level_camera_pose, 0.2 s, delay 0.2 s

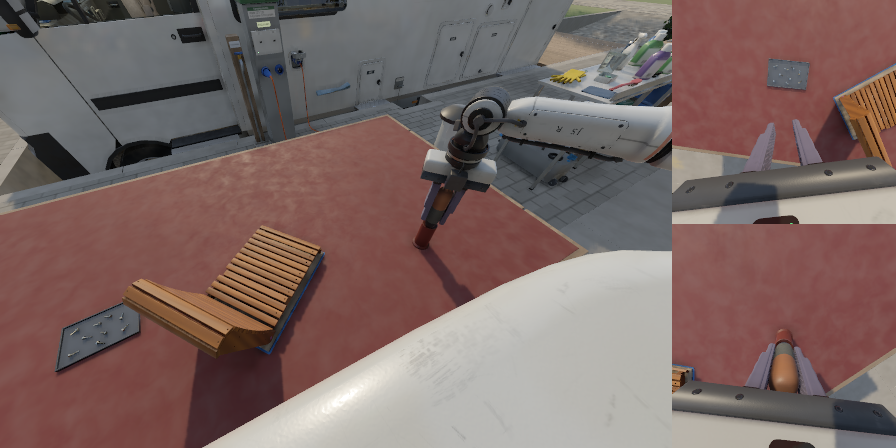R 248 426 384, 0 100 0, 94 0 -35, 34. L -469 287 46, 0 100 0, 71 0 71, 32. Base. Head -25 50. Camera 543, 0 77 64, 100 0 0
R562607346500600500594500465034 L383572261500600500571500571032 B500500500 E500500

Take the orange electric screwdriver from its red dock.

R562597346500600500594500465000 L381583265500600500570500571077
